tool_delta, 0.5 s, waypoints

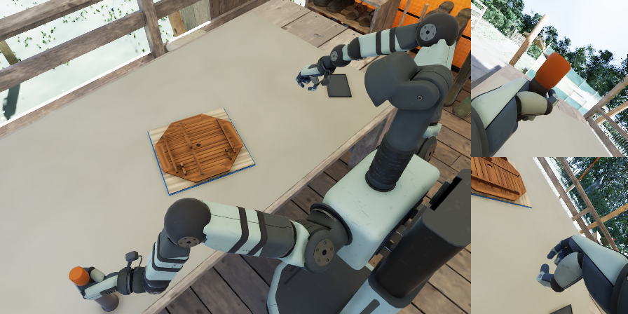R 232 843 973, 0 100 0, -78 0 63, 6, tips 15 26 91, 15 53 92, 5 37 62, -8 34 55. L -428 826 299, -83 -5 55, 55 1 83, 0, tips 30 -53 86, 17 -31 58, 5 -30 57, -8 -28 52. Base. Camera 994, -3 79 62, 100 4 0

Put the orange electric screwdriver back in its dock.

R499499499500500500501t500500500i500500500m500500500r500500500 L488500497499500501501t499498499i501492489m499490491r499490494 B500500500
